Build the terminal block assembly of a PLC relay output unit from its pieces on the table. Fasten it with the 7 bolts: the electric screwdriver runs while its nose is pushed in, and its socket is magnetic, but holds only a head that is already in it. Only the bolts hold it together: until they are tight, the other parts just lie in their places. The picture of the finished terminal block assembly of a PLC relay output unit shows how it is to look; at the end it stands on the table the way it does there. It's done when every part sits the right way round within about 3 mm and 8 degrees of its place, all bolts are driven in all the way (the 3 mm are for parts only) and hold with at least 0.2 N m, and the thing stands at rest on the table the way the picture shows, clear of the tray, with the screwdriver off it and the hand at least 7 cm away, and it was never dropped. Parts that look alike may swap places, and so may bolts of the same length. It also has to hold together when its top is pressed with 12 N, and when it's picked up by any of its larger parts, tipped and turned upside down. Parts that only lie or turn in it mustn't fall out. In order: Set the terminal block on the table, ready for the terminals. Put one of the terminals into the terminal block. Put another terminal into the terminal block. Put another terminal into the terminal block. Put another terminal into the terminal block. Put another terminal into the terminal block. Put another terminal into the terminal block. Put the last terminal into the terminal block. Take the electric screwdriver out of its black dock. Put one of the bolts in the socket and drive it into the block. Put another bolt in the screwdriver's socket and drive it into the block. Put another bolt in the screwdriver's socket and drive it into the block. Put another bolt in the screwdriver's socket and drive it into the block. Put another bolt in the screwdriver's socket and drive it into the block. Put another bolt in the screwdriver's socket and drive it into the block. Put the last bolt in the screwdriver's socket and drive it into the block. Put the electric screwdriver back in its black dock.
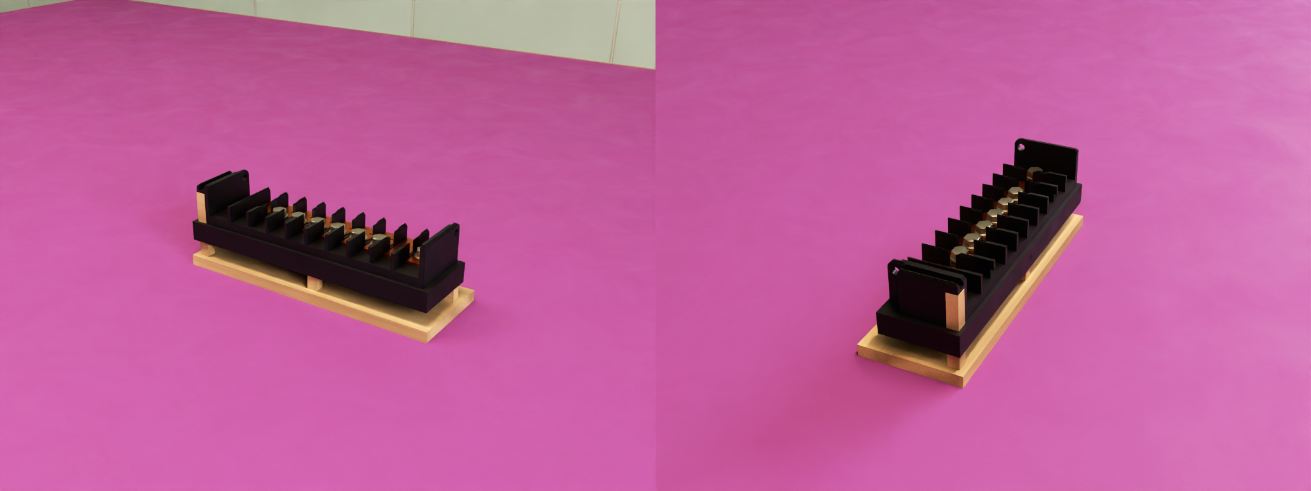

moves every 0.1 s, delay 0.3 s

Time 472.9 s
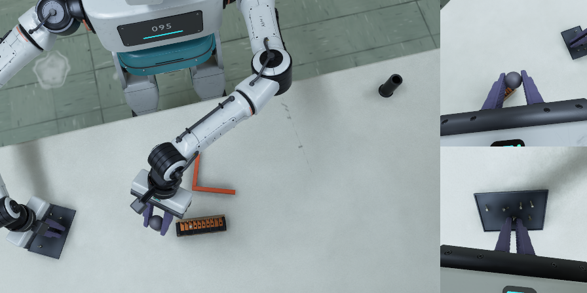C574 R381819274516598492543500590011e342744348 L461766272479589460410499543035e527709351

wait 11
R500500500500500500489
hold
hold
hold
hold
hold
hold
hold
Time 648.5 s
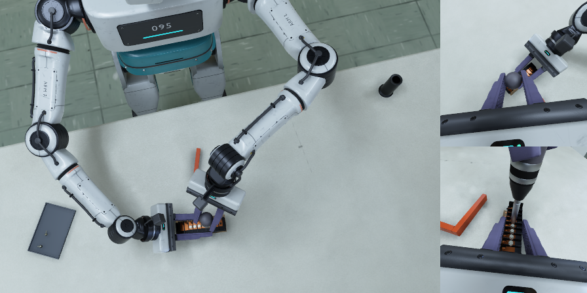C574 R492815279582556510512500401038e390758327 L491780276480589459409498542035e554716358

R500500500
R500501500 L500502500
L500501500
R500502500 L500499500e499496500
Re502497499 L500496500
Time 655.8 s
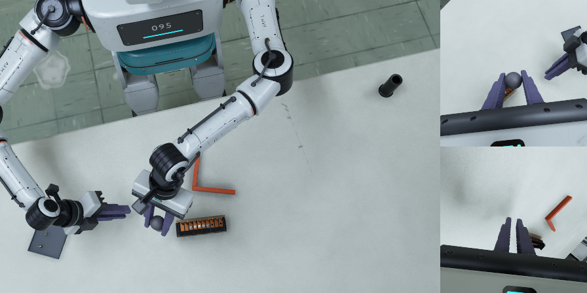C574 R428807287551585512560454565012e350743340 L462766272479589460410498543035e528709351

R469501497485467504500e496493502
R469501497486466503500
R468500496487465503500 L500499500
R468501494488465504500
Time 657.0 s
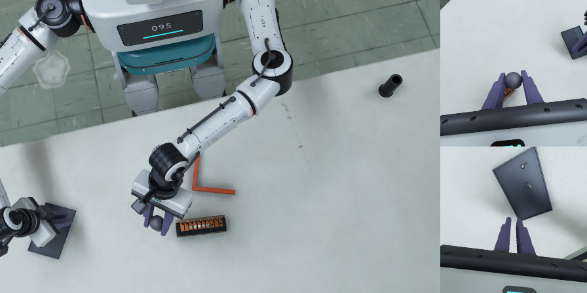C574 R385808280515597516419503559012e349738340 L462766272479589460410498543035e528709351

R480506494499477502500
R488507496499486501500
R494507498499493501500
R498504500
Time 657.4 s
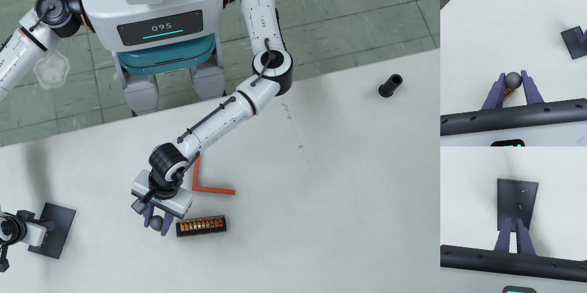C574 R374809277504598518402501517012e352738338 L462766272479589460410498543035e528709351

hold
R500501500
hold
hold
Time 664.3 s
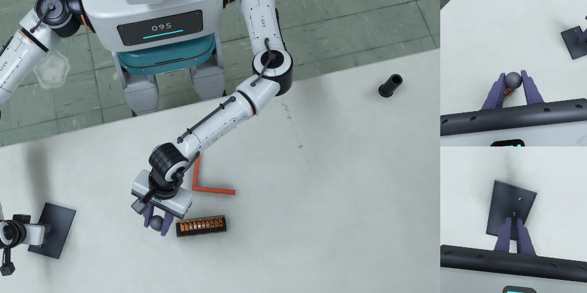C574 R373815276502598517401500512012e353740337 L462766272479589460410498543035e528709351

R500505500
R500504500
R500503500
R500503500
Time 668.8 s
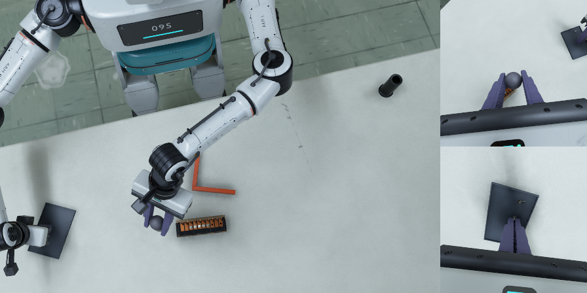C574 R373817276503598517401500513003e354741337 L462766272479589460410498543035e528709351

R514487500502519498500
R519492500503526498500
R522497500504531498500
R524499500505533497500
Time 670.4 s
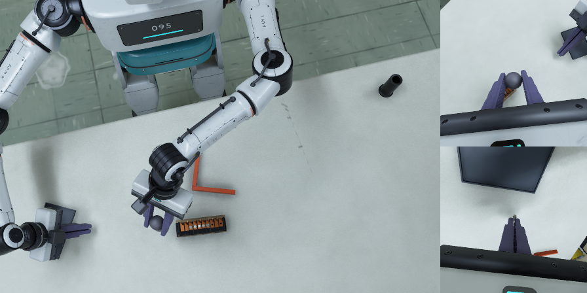C574 R407810275546587517524469592003e356744336 L462766272479589460410498543035e528709351

R523498500520529497500
R523498500520529498500
R523499499521529498500e503502499
R523498499522528497500
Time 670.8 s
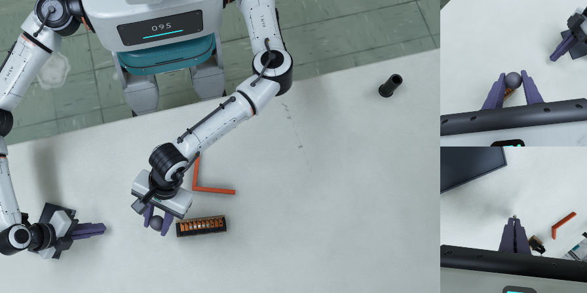C574 R417810275557580517559445559003e358747335 L462766272479589460410498543035e528709351

R522498499522527497500
R522499500523526498500
R523498500525525497500
R523498500525525497500
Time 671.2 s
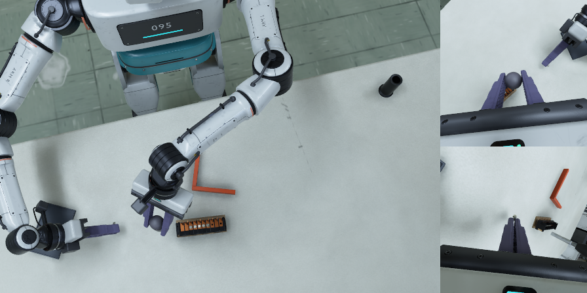C574 R428809275567572516572431509003e360749335 L462766272479589460410498543035e528709351

R521498499526524497500
R520497500527523497500
R520498499527523497500e504502498
R521498499527522497500
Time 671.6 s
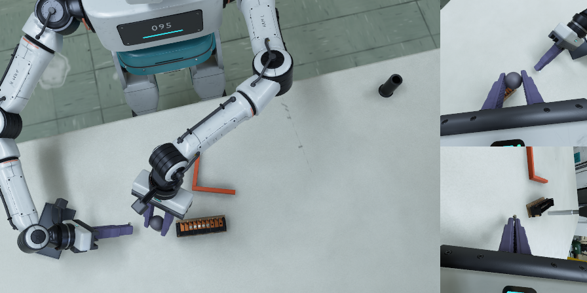C574 R439808276577562515560438450003e362751334 L462766272479589460410498543035e528709351

R521497498528521497500
R520498499529519497500
R520498499527518497500
R520499499524516497500
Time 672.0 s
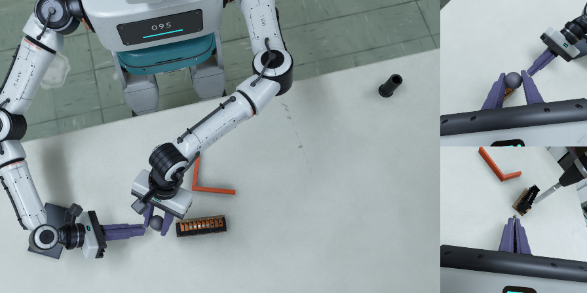C574 R447807275583554513538462416003e365753334 L462766272479589460410498543035e528709351

R520500500518511498500
R518501500511507498500
R515502501505504499500
R510502501
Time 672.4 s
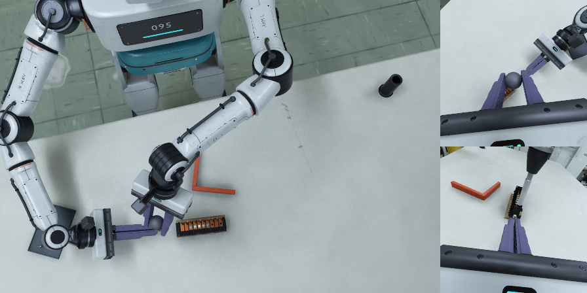C574 R456807275588546512516495401003e368756333 L462766272479589460410498543035e528709351

R505501501
hold
R500500500
hold
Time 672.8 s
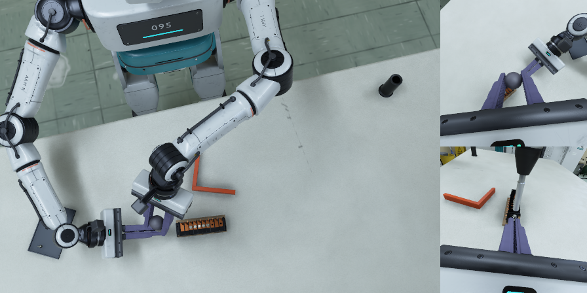C574 R461808275589544511512500401003e370757333 L462766272479589460410498543035e528709351

R501500499
hold
R500500500
hold
R500500501501500500500
R500500500
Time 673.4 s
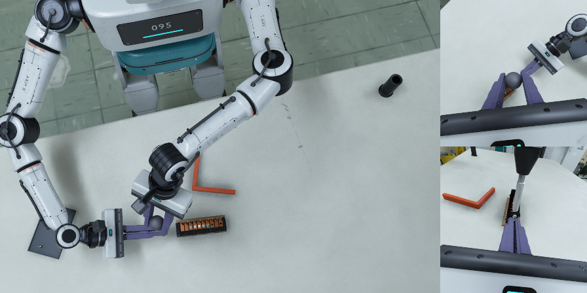C574 R461808275589544511512499401003e370757333 L462766272479589460410498543035e528709351

hold
hold
hold
hold
hold
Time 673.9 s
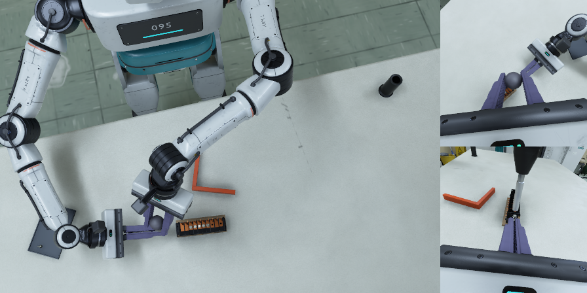C574 R461808275589544511512500401003e371757332 L462766272479589460410498543035e528709351

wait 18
L501500500500500501500
L503501500500500502500
L505503500500500504500
L506503501500500504500
L506503501500500504500
L505504500500500504500
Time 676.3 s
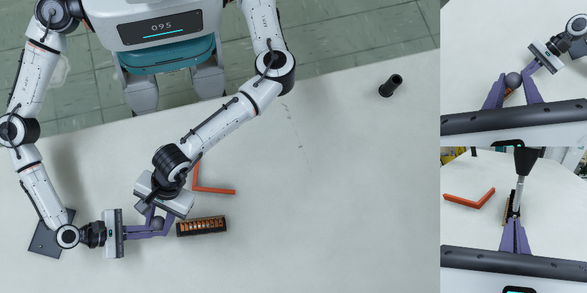C574 R461808275589544511512500401003e371757333 L463767272476588460410496543035e531710351

L506504500500500504500
R500499500 L505503500499500504500
hold
L501501500500500501500
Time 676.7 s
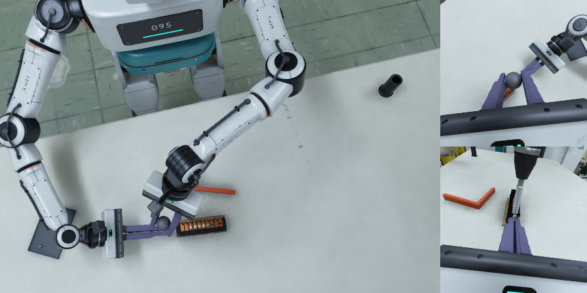C574 R461808275589544511512500401003e371757333 L465769272471587459410490543035e537713352

hold
L501501501
hold
L500500500
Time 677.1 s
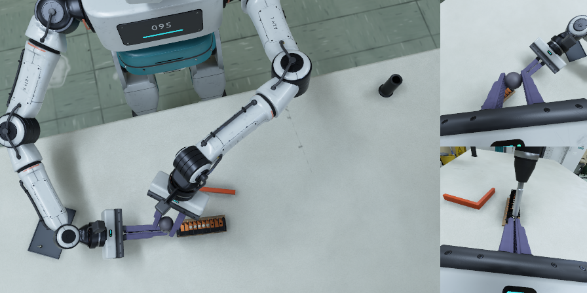C574 R461808275589544511512500401003e371757333 L466770272469586459411488543035e539714352

L500500500
L500501500
R500500501 L500501500
L500501501
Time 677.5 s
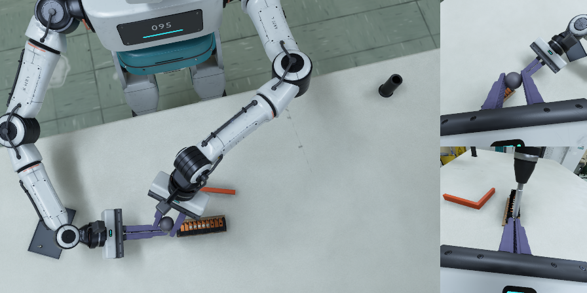C574 R461808275589544511512500401003e371757332 L466770272469586459411488543035e539714352

L500501501
L500501500
L500502500
L499502500
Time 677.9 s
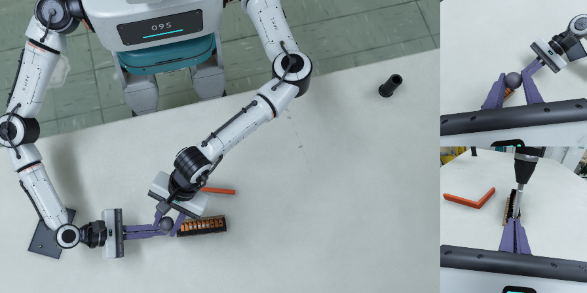C574 R461808275589545511512500401003e370757333 L466771272469585459411488543035e539714352

L500502500
L500503500
hold
L500503501
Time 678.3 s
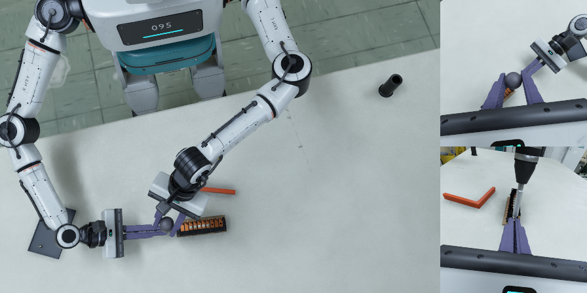C574 R461808275589545511512501401003e370757333 L466771272469586459411488543035e539715352

L499504501
hold
L499505500
hold
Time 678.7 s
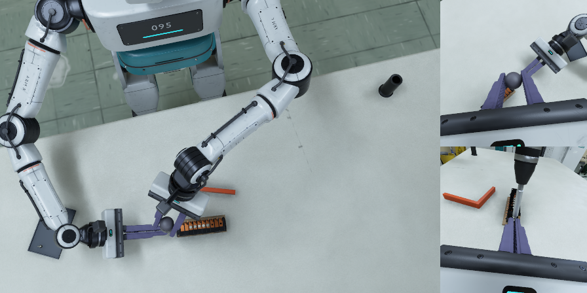C574 R461808275589545511512500401003e370757333 L466772272469585459411488543035e539715352

L500504500
hold
hold
hold
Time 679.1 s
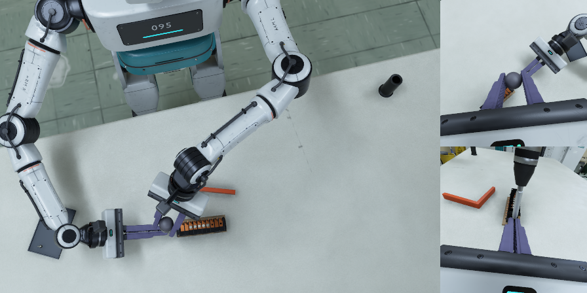C574 R461808275589545511512500401003e371757333 L466772272468586459411488543035e539715352

L500502500
L500500500
L500499500
L500499500
hold
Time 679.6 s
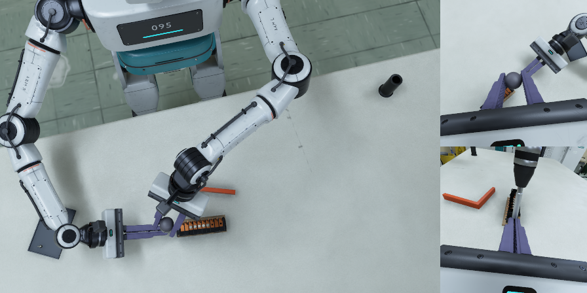C574 R461808275589545511512500401003e370757333 L466772272468586459411488543035e539715352

L500499500
hold
hold
hold
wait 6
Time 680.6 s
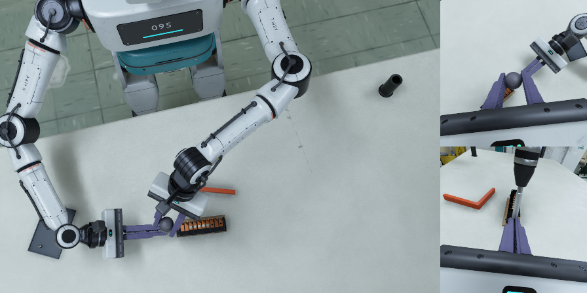C574 R461808275589544511512500401003e370757333 L466772272468586459411488543035e539715352

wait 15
R500500500500500500514
R500500500500500500509
hold
hold
L500499501
hold
R500500500500500500538 L500498500
R499500500 L500497500
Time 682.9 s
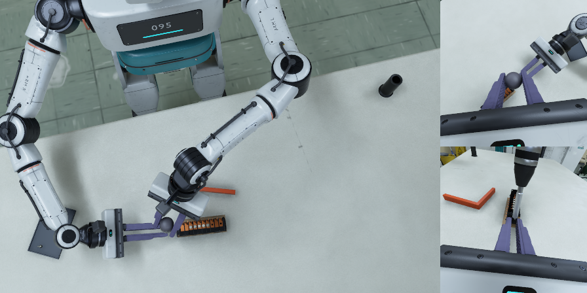C574 R461808275589544511512500401012e371757333 L466772272469586459411488543035e539715352

L501495501
R498499500 L502492501
R500499501 L506492500
R504499501499500501500 L511493501500500499500e506493503
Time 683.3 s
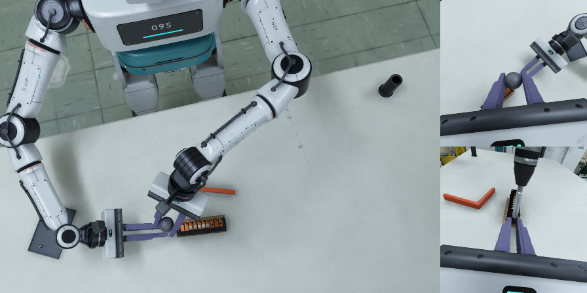C574 R461808275589544511512501401012e370757333 L466771272469586459411488543035e539715352

R510500502499500502500 L517495502500500498500
R516499502500500502500 L523497503500500497500
R520500502500500502500 L526501504501500497500
R521502502500500503500 L527501504501500497500
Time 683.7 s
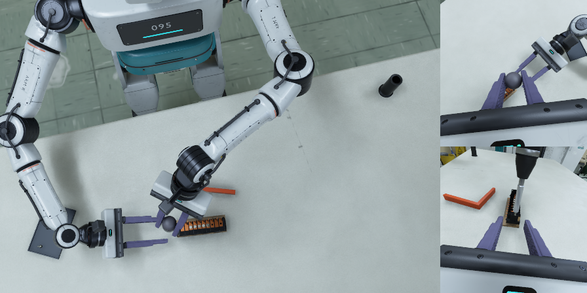C574 R463808275588546511512500401050e370757332 L471768272470586459410490543035e542712354

R522502503500500503500 L527501505500500497500
R522502503499500503500 L527500505500500496500e515495508
R523502503499500503500 L525501505501500496500
R522502503500500503500 L522501504
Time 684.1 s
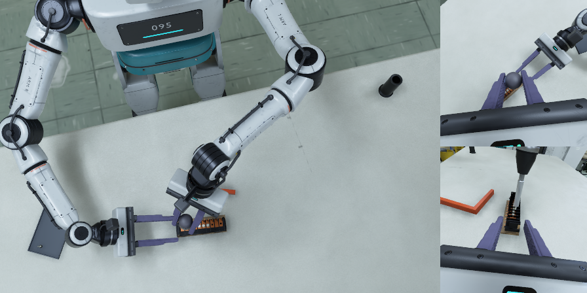C574 R471808276587549511512501401050e375756330 L481769274474588460410493543035e549712357

R523501502500500503500 L518504504500500498500
R523502502 L512506503
R522503502499500502500 L506507501500500499500
R519504502500500503500 L502508500
